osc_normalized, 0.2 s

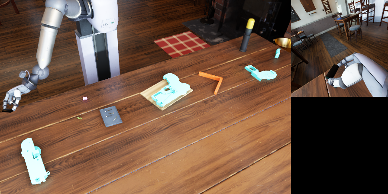R 445 -614 106, 68 -56 -48, -72 -66 -24, 27, tips 13 11 105, 12 64 105, 5 38 52, -9 36 47. Base. Camera 1420 -515 884, -64 38 -67, 50 87 1

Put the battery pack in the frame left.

[0.021, 0.000, 0.039, -0.010, -0.174, -0.127, 0.71, 0.000, 0.000, 0.000, 0.000, 0.000, 0.000, 0.000, 0.000, 0.000, 0.000, 0.000, 0.000, 0.000, 0.000, 0.000]
